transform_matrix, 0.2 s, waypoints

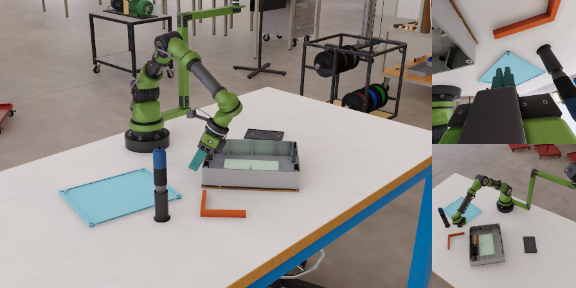R 426 -150 106, -35 -34 -88, 62 -78 5, 6. Camera 1523 -1155 803, -65 65 -39, 71 71 0
matrix: 0.700 0.625 -0.346 0.426 0.528 -0.779 -0.338 -0.150 -0.481 0.054 -0.875 0.106; gripper: 0.006

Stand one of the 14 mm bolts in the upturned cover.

matrix: 0.657 0.633 -0.409 0.417 0.546 -0.774 -0.320 -0.181 -0.519 -0.013 -0.854 0.081; gripper: 0.005
